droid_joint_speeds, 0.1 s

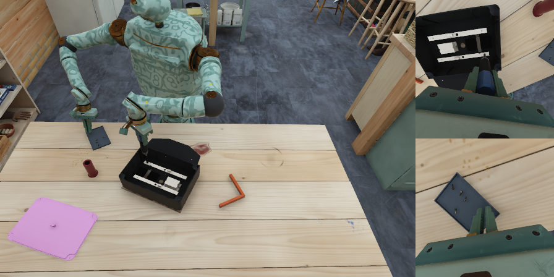R joints 66 64 -93 117 67 -63 55, 426 -272 41, 29 14 -95, 44 -90 1, 6. L joints 104 36 -100 111 122 -99 89, 448 137 222, 1 -1 -100, -26 -97 0, 27. Torso joints 321. Base. Camera 966 694 1083, -59 -28 -76, -47 88 4

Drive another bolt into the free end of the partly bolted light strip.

[0.00, 0.00, 0.00, 0.00, 0.00, 0.00, 0.00, 0.93, 0.00, 0.00, 0.00, 0.00, 0.00, 0.00, 0.00, 1.00, 0.000, 0.000, 0.000, 0.00]
